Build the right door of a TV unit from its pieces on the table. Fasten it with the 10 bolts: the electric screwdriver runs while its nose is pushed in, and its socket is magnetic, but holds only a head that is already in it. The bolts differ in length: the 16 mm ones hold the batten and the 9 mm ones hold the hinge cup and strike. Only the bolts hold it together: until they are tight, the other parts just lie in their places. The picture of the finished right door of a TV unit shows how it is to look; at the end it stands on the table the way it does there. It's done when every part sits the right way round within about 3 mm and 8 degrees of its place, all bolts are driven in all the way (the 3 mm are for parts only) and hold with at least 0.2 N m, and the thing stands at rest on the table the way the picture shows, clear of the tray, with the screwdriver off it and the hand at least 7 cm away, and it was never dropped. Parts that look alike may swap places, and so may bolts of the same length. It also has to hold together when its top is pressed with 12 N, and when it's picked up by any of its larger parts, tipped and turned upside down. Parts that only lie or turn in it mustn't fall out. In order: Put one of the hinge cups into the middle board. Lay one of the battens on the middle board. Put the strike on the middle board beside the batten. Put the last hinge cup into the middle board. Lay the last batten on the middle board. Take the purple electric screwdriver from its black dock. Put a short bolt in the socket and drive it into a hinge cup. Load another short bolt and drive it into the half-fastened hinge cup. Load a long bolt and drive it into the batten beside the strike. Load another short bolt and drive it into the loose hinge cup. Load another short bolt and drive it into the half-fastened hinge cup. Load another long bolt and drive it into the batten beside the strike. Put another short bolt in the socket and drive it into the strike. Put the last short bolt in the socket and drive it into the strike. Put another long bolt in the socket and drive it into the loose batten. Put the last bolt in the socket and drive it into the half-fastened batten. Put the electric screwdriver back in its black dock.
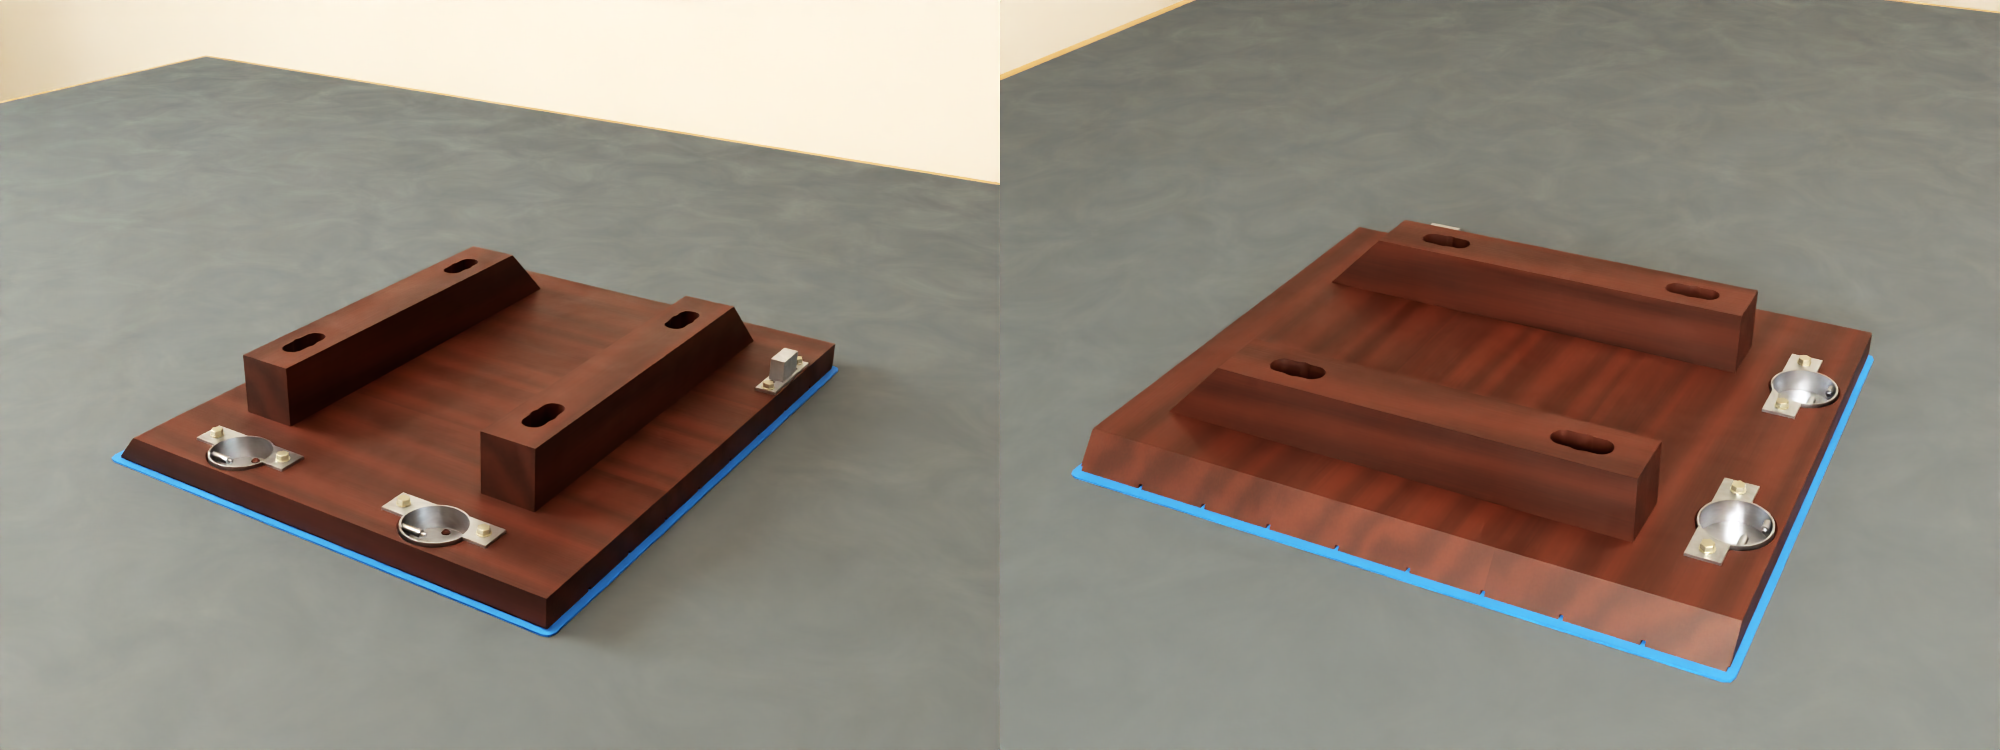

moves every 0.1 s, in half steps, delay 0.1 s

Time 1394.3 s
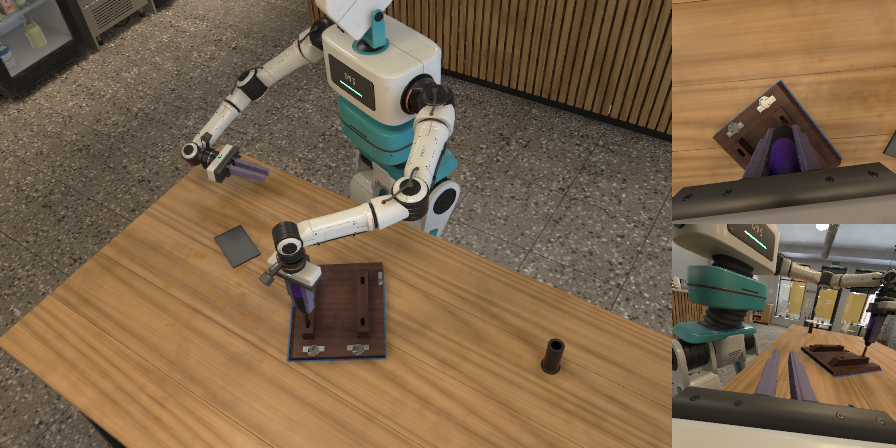C547 R411833614591506460460499408017e401800687 L445837491500600500415500553031e516768512

hold
hold
hold
hold
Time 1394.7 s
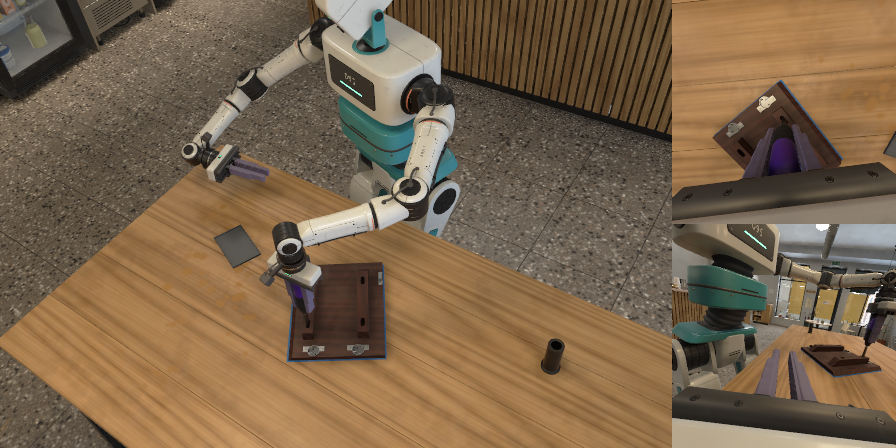C547 R411833614591506460460499408017e401800687 L445837491500600500415500553031e516768512

hold
hold
hold
hold
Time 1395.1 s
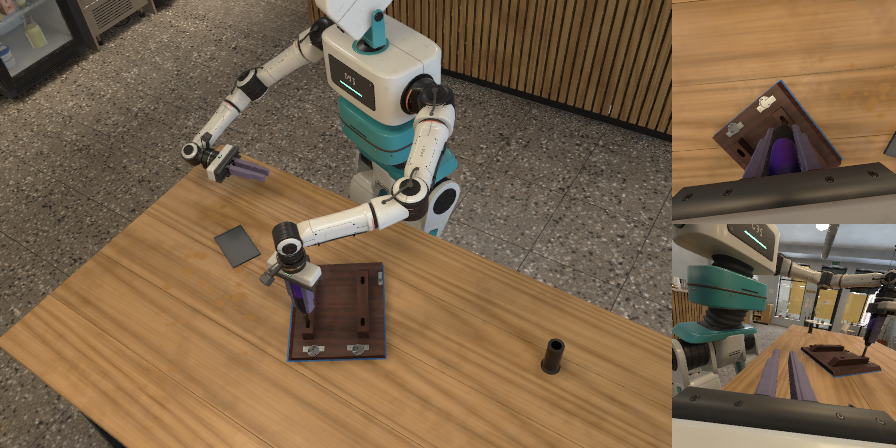C547 R411833614591506460460499408017e401800687 L445837491500600500415500553031e516768512

hold
hold
hold
hold
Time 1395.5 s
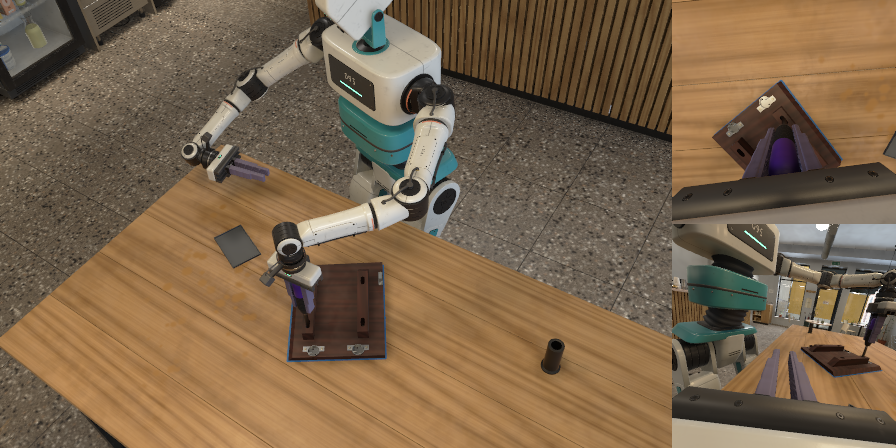C547 R411833614591506460460499408017e401800687 L445837490500600500415500552031e516768512

hold
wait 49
L500506500
L500492498
L499472498
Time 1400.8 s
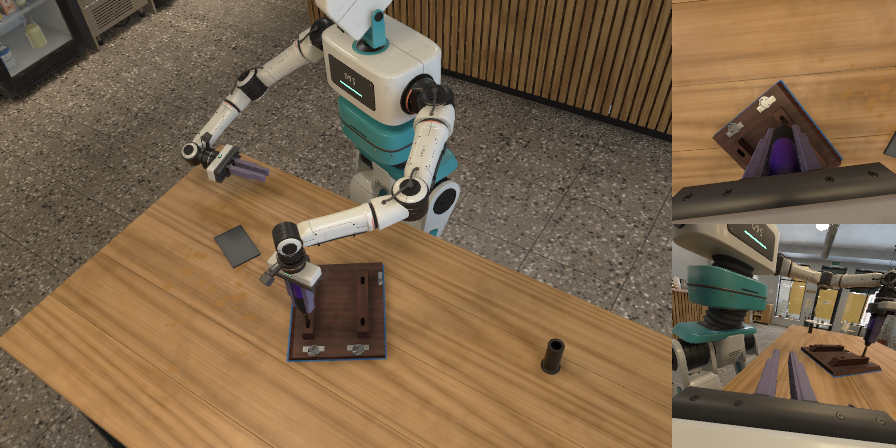C547 R411833614591506460460499408017e401800687 L445837490500600500415500553031e516767512

L499450498
L504428499
L530430495500494500500
L559442486500490500500
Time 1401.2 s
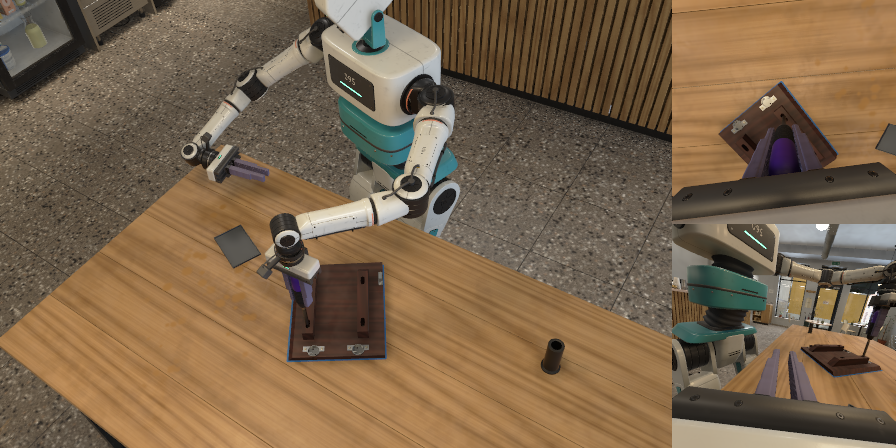C547 R411833614591506460460499408017e401800687 L445828490500600500415500553031e516764512

L585466479502486500500e580482482
L598486478502482500500
L598494476500482498500
L596494478500482498500
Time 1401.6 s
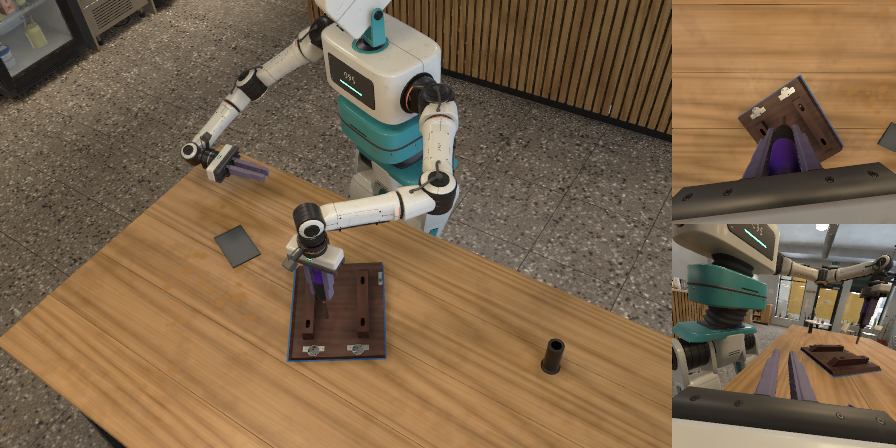C547 R411833614591506460460499408017e401800686 L465820486499600500409499542031e538760508

L595490480500482498500
L599490481500482500500
L602490479502482500500
L602490477502480499500
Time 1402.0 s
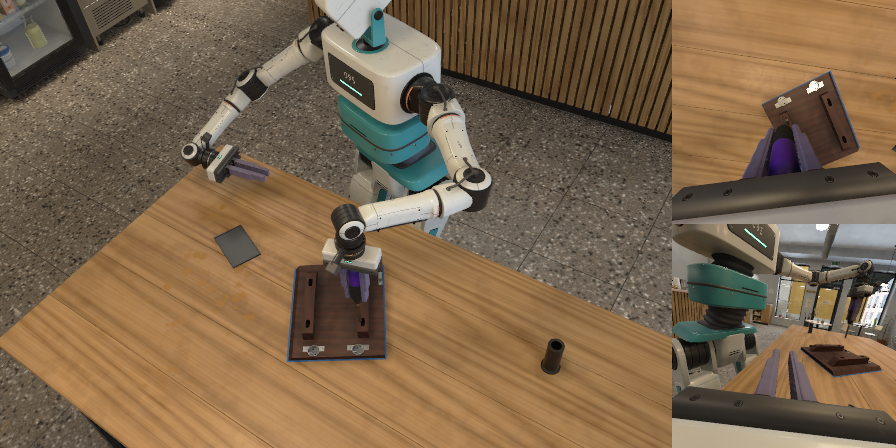C547 R411833614591506460460499408017e401800686 L484818482499600499405500530031e553760509

L600492479500480498500
L599492481500482498500
L597492480500482500500
L598494478500482500500
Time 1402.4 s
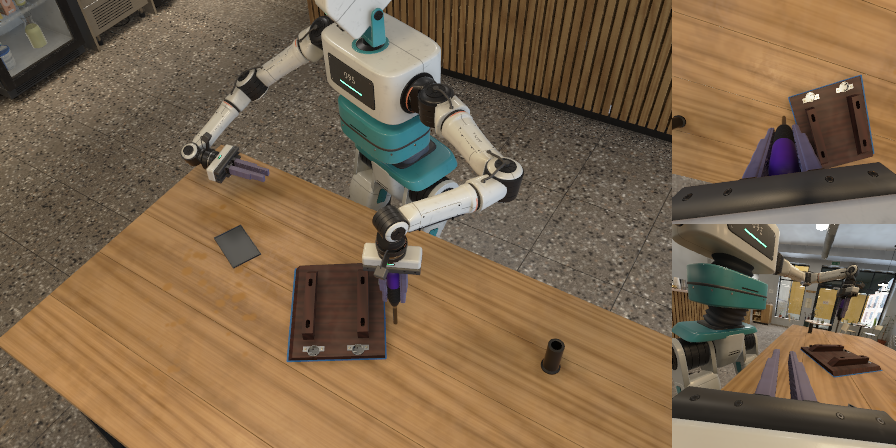C547 R411833614591506460460499408017e401800686 L506817478500600500401500516031e570759515

L596494478500482498500
L594492476500482498500
L594490476500482500500e542504529
L594490476500482500500
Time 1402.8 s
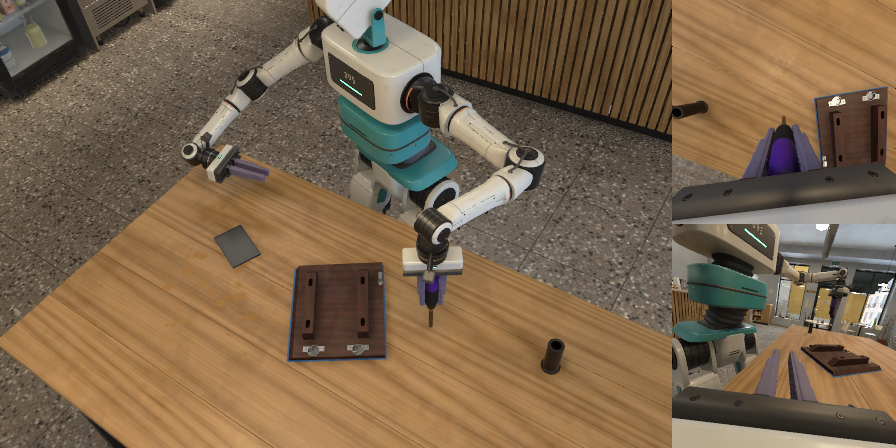C547 R411833614591506460460499408017e401800686 L527815473500600500400500502031e583758522

L595490474500482498500
L595494472499482498500
L597496472498482500500
L599494475500482500500e520504519
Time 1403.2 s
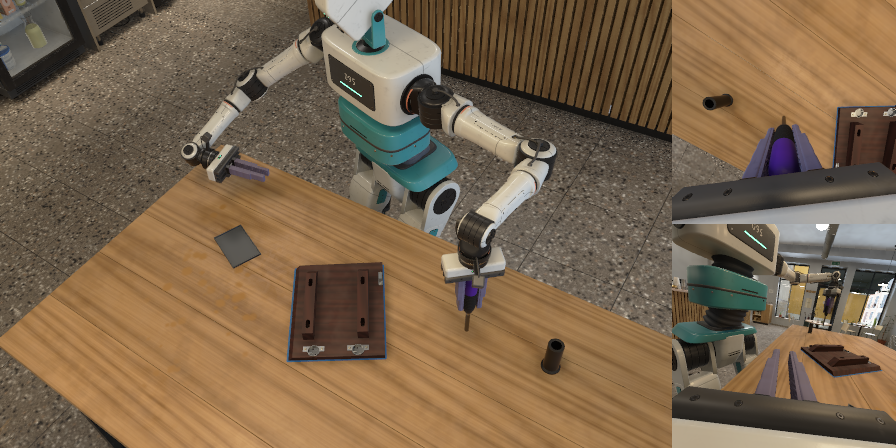C547 R411833613591506460460499408017e401800687 L549814467500600500401500488031e590758527

Re500498500 L597494480500482498500
L597492482499480498500e517502514
R500500500 L600490479498480500500
L600490477500482500500
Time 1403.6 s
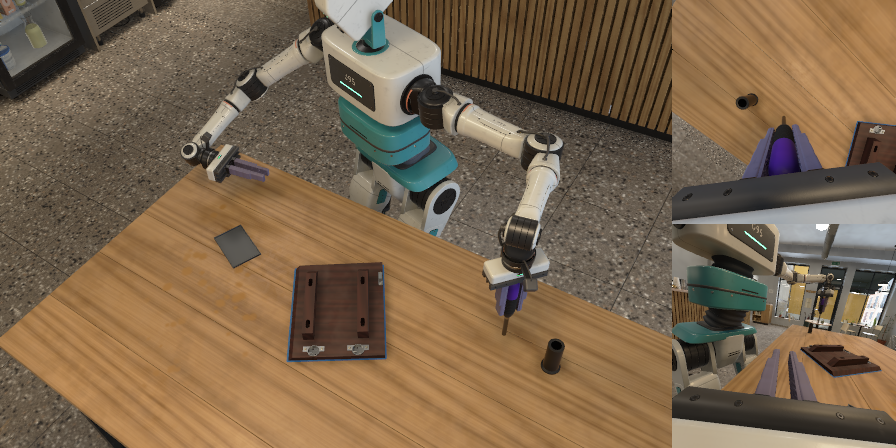C547 R411833614591506460460499408017e401801687 L573813462499600500404500472031e595758532

L594490477500484498500
L581490479499486498500
L564492481499488498500
L545494486499492498500
